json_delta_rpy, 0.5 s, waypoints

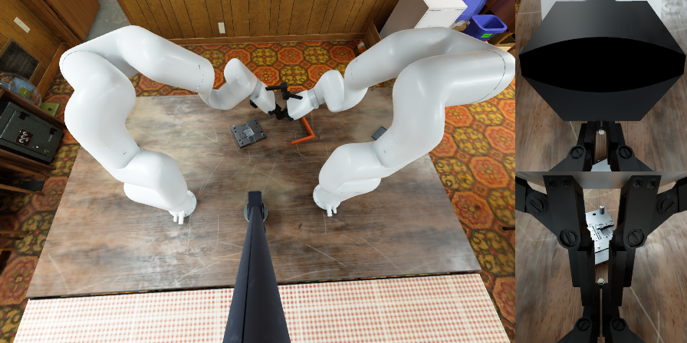R 438 -145 114, 0 77 -64, 100 0 0, 2. L 438 -115 156, 0 -64 -77, -100 0 0, 11. Camera -104 -3 782, 36 -2 -93, -5 -100 0

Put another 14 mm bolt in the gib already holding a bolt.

{"right": {"grip": 0.00}, "left": {"position": {"x": -0.1, "y": 1.7, "z": -15.1}}}
